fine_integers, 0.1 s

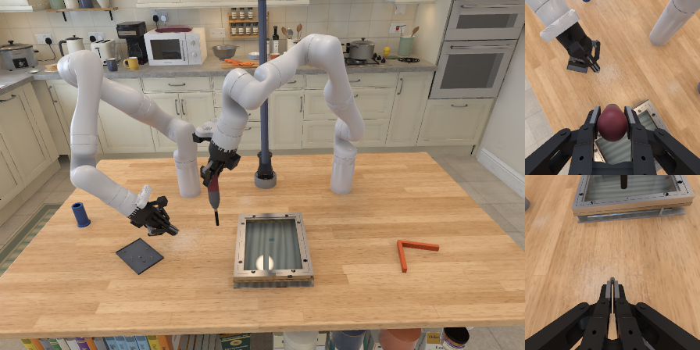R 404 -327 84, -11 65 -75, 99 3 -13, 2. L 421 -166 296, -22 -37 -91, -86 51 0, 34. Camera 1246 -22 798, -86 1 -52, 2 100 -2
40448,-32746,8374,-17817,-17471,-5323,174,42110,-16635,29613,13614,-23829,3024,3434

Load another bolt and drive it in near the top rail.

39773,-28096,7976,-14849,-16821,-6856,0,39180,-18671,29385,12946,-24065,2862,49
